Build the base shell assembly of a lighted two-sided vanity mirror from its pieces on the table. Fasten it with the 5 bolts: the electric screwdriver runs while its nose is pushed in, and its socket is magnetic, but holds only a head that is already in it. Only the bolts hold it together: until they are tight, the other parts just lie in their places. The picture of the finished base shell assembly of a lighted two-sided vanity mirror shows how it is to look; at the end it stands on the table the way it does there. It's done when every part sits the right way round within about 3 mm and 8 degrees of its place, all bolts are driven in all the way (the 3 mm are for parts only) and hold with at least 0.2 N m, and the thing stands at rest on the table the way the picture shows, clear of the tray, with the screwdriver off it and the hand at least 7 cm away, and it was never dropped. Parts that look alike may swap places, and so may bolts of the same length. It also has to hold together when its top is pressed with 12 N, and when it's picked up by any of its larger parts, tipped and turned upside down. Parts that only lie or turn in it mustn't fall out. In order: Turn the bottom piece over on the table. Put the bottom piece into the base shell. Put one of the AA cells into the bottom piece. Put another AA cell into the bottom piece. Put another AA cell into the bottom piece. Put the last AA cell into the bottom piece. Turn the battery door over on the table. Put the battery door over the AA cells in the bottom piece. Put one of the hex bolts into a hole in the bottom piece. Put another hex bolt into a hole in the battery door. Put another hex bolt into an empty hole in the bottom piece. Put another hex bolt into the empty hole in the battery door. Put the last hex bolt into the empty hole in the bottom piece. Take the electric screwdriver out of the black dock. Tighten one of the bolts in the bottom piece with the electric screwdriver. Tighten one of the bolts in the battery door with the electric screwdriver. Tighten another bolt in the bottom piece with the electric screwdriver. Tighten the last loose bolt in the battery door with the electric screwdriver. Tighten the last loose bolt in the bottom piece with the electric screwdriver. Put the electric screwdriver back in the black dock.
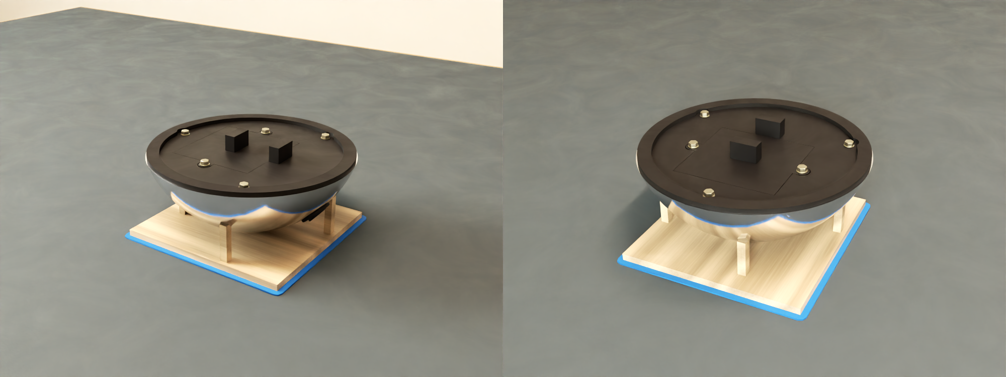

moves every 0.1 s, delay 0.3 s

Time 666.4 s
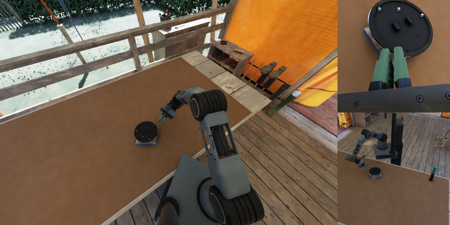C556 R480659338434541437425464555006e529582310 E525556

R472498495481501495500
R484506497489501498500
R493512499495501499500
R498511500
R500508500500500500500
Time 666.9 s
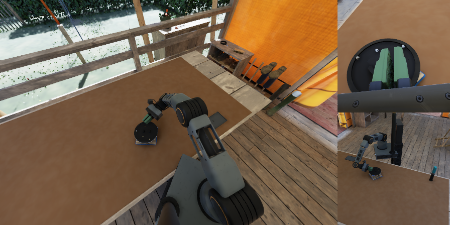C556 R461656334434520427425499567006e520594310 E525556

hold
hold
hold
R500500500
hold
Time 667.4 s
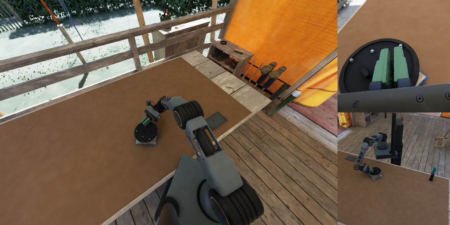C556 R460660334434518427426500567006e520597311 E525556

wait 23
R501502500
R501504499501500499500
R501505499
R500504499
R500503500
R500502500
R501502500
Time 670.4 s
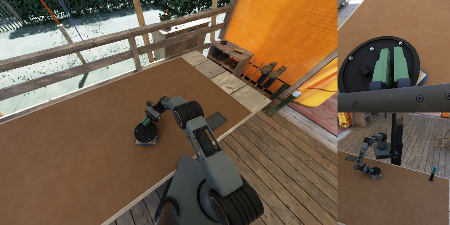C556 R460662334434520427426500567006e520597311 E525556

R501503500
R500503500
R500503500
R500502500
hold
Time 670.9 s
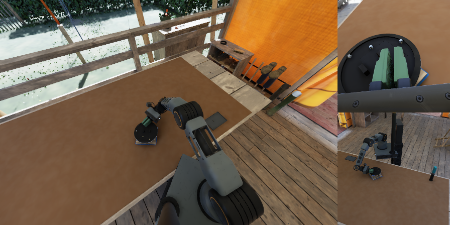C556 R460663334434520427426500567006e520598311 E525556

hold
hold
hold
hold
R500500500500500500518
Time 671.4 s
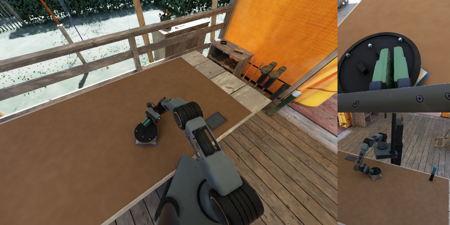C556 R460664334434520427426500567006e519599311 E525556

hold
hold
hold
hold
R500500500
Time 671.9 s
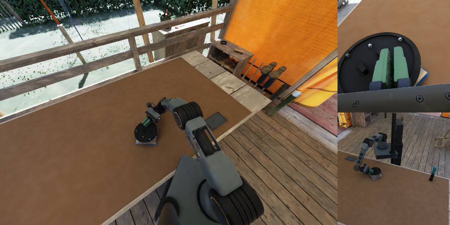C556 R460664334434520427426500567010e519599311 E525556

hold
hold
hold
hold
hold
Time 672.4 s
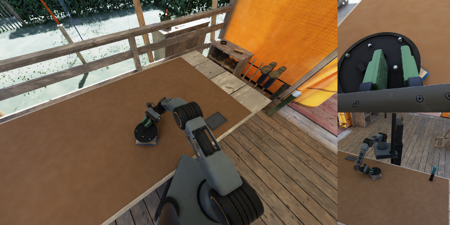C556 R460664334434520427426500567024e519599311 E525556

hold
hold
hold
hold
hold
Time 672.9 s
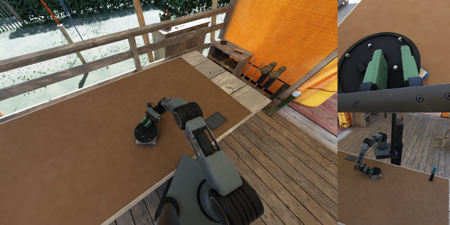C556 R460664334434520427426500567024e519599311 E525556

hold
hold
hold
hold
hold
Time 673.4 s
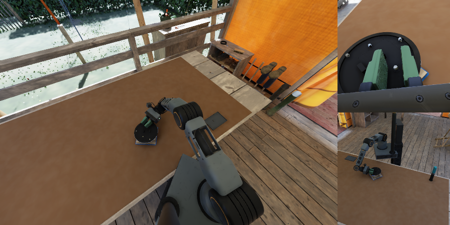C556 R460664334434520427426500567024e519599311 E525556

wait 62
R501496500
R502488500
R510483501504500500500
R524483503510501499500
R538486505516502497500
R547490505519501496500
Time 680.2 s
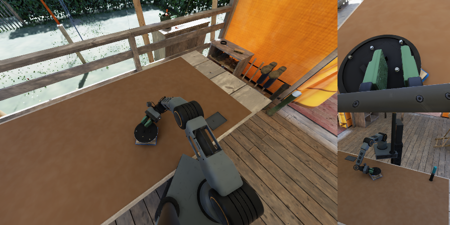C556 R462660334434521428426499567024e521595311 E525556

R552493505521500495500
R554495506521498495500
R555496505521497494500
R555499505521496494500
R556500505521494493500
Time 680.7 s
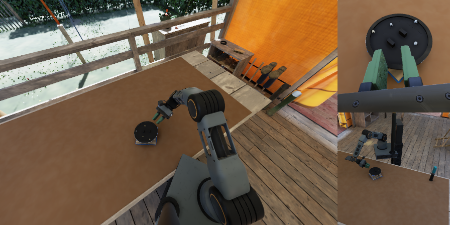C556 R485655337435547440427481565024e534574306 E525556

R557502506520493493500
R557503507519491492500
R557503507518490492500
R556502506518489492500
R555502505518489492500
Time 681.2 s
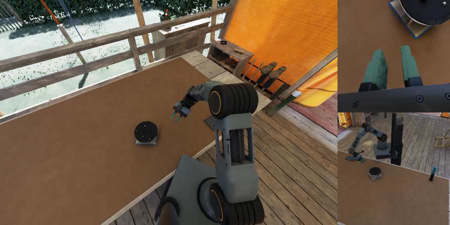C556 R514655340447573456418469548024e546561299 E525556

R555503505517488491500
R556505506516486490500
R556510507515485490512
R555515506514484490500
R554520506514483490500
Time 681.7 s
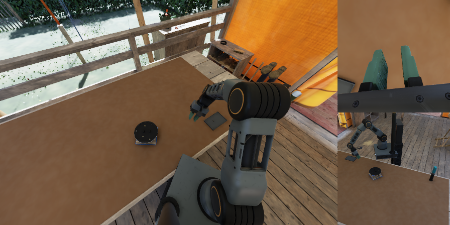C556 R543657343466590473407471520024e555555293 E525556

R551524506513483490500
R548527505511483490500
R543527505510483490500
R537524505508485491500
R531519504507488493500
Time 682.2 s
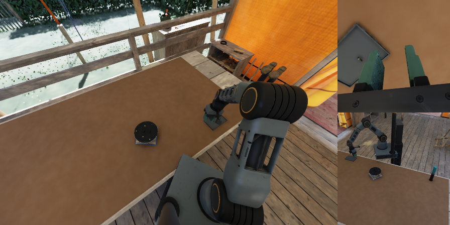C556 R570667345487598488402485487036e563557294 E525556

R523515503505491495500
R515510502503494496500
R509506502502496497500
R504502501
hold
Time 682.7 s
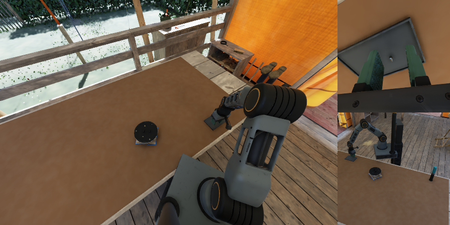C556 R584676347499600497406498467036e568561297 E525556

hold
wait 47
R500502501500500500478
R499507504
R498511506
R498513505
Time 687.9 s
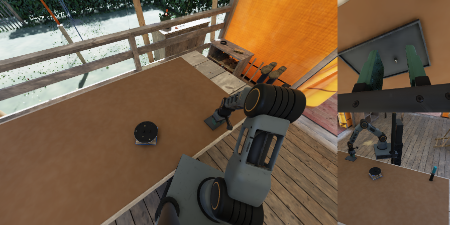C556 R585677347500600498406500465036e569561297 E525556

R499512503500501500500
R500509501
R500505500
R501503500
R501503500
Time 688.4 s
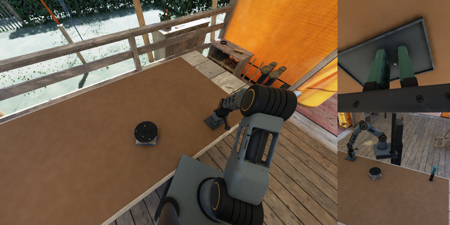C556 R584683349500600498406500466014e569566301 E525556

hold
hold
R500500500500500500486
hold
hold
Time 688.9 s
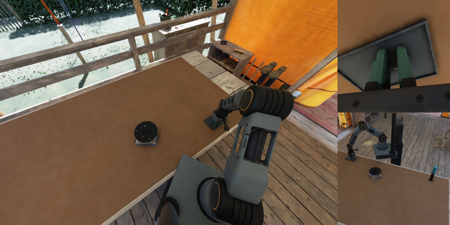C556 R585684350500600498406500466014e569567301 E525556

hold
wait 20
R499497500
R499490500
R495484499499501501500
R483483498497507504500
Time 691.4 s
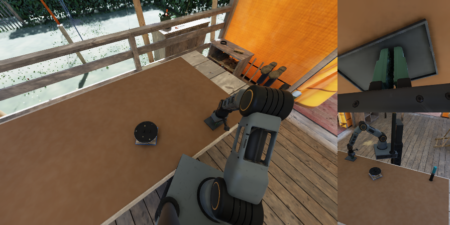C556 R585684349500600498406500466006e569566301 E525556

R469484497494513507500
R457487496491517509500
R450489495489519511500
R446491495487520512500
R446491495486520512500
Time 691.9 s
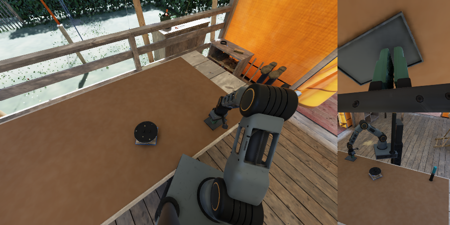C556 R576676348493600493403492478006e565562299 E525556

R445490494485520511500
R445490493485519511500
R446490493484517511500
R446490494483516511500
R446490495482515511500
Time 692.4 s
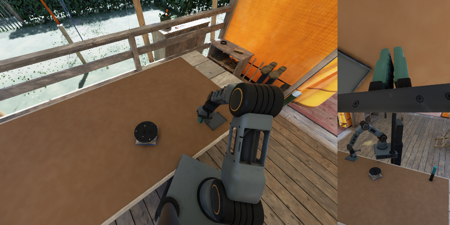C556 R548671346470592476405473517006e556563301 E525556

R446490495481515510500
R447489495480513510500
R446489494479512510500
R446489495479511510500
R447489496478509509500
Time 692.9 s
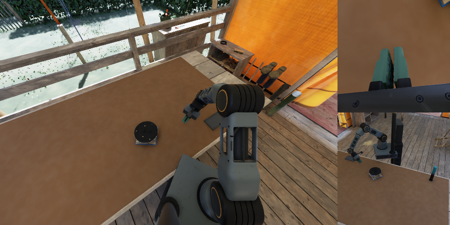C556 R520666342446575461420469551006e548567304 E525556

R447489496478508509500
R447488496478507509500
R449488496478505509500
R454490496479503508500
R460493496482502507500
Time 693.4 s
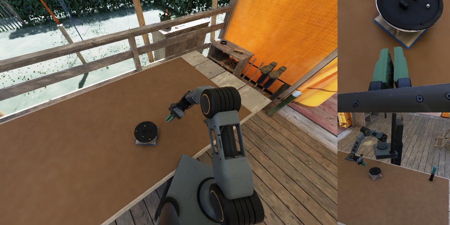C556 R492660340429547447434482573006e537576308 E525556

R469497497486502505500
R481505498491501503500
R492512499
R498512500
R500508500
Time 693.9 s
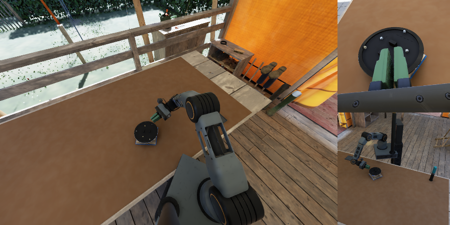C556 R472656338423521440438499578006e528586311 E525556

R500503500
hold
hold
hold
hold
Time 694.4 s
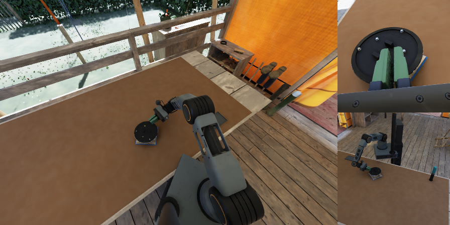C556 R471660338423520439438500579006e528589312 E525556

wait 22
R500501500
R501503500499501500500
R501504500
R501504500
R500503500
R500503500
R500503500
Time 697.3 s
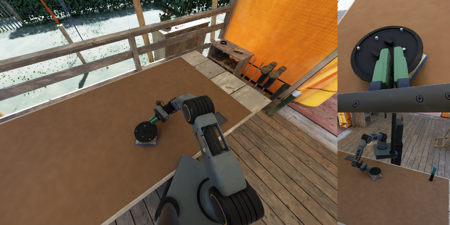C556 R471661338422519440439500579006e528590312 E525556

R500503500
R500503500
R500504500
R500503500
hold
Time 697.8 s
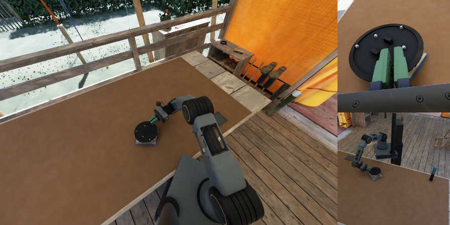C556 R471663338422519440439500579006e528592313 E525556

hold
hold
hold
hold
hold
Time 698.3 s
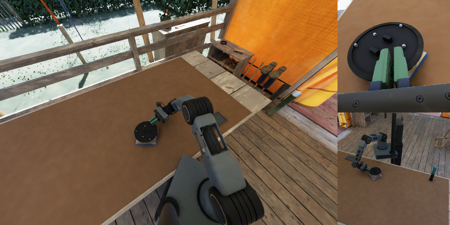C556 R471664338422519440439500579006e528592313 E525556

R501500500500500500518
hold
hold
hold
hold
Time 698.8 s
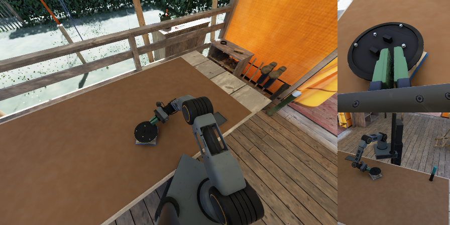C556 R471664338422519440439500579006e528592313 E525556

R500500500
hold
hold
hold
hold
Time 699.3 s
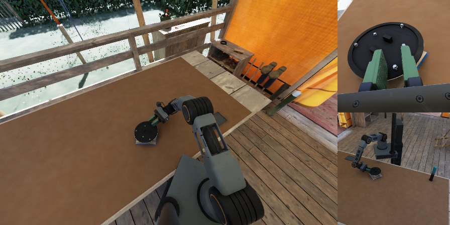C556 R471664338422519440439500579024e528592313 E525556

hold
hold
hold
hold
hold
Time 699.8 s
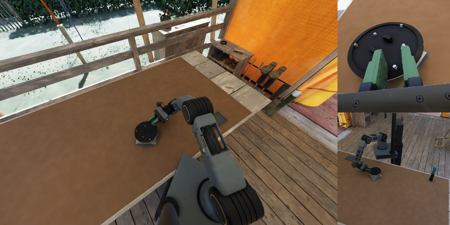C556 R471664338422519440439500579024e528592313 E525556

hold
hold
hold
hold
hold
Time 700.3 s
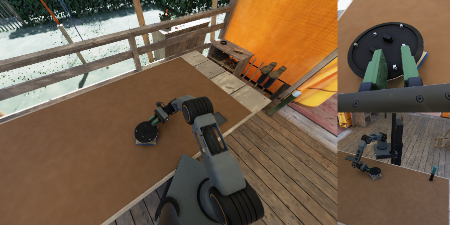C556 R471664338422519440439500579024e528592313 E525556

hold
hold
hold
hold
hold
